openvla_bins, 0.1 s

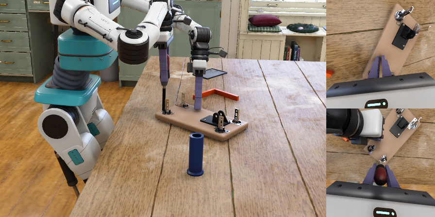R 8 -115 1566, 4 93 35, -18 36 -92, 33. L 127 -9 1618, -4 100 6, -10 6 -99, 9. Base. Camera 619, 1 -93 -36

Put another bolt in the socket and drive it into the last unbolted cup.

127 122 126 128 128 128 0 128 128 128 128 128 128 19 128 128 128
